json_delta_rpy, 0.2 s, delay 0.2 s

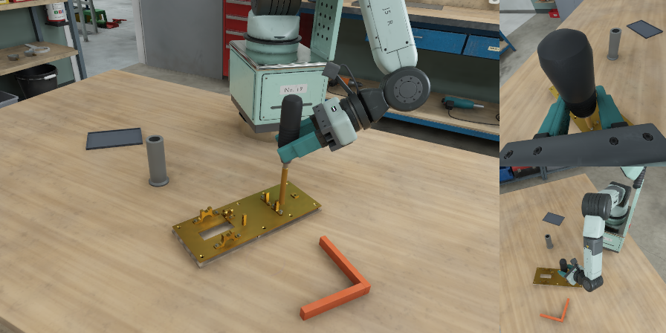R 141 417 178, 81 -26 -53, -30 -95 2, 41. Camera 401 960 506, -28 -80 -53, -95 31 4

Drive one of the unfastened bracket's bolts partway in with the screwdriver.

{"arm": {"position": {"x": 0.4, "y": 0.2, "z": -5.4}, "grip": 0.01}}
